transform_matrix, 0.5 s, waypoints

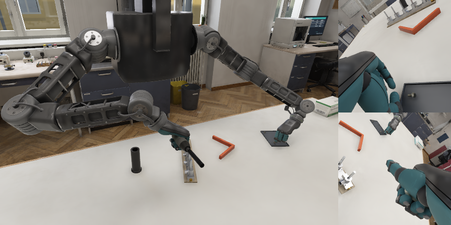R 390 -60 221, 21 2 -98, 9 99 4, 0, tips 65 96 80, 22 33 65, 5 31 59, -11 31 63. L 298 584 26, 2 -14 -99, -18 97 -14, 1, tips 17 -35 106, 18 -59 108, 7 -43 74, -10 -41 66. Base. Camera 903 -335 685, -80 37 -46, 42 91 1
right matrix: -0.973 0.092 0.214 0.390 0.098 0.995 0.021 -0.060 -0.211 0.041 -0.977 0.221; gripper: 0.000; thumb: 0.065 0.096 0.080; index: 0.022 0.033 0.065; middle: 0.005 0.031 0.059; ring: -0.011 0.031 0.063
left matrix: -0.983 -0.181 0.021 0.298 -0.182 0.973 -0.140 0.584 0.005 -0.142 -0.990 0.026; gripper: 0.001; thumb: 0.017 -0.035 0.106; index: 0.018 -0.059 0.108; middle: 0.007 -0.043 0.074; ring: -0.010 -0.041 0.066
base: 0.000 0.000 0.000

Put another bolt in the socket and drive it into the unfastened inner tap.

right matrix: -0.820 -0.053 0.570 0.411 -0.254 0.926 -0.279 -0.127 -0.513 -0.373 -0.773 0.195; thumb: 0.063 0.096 0.080; index: 0.022 0.036 0.062; middle: 0.005 0.035 0.057; ring: -0.012 0.034 0.057
left matrix: -0.984 -0.174 0.024 0.298 -0.176 0.975 -0.135 0.588 0.000 -0.137 -0.991 0.023; gripper: 0.000; thumb: 0.017 -0.036 0.106; index: 0.018 -0.058 0.108; middle: 0.006 -0.043 0.074
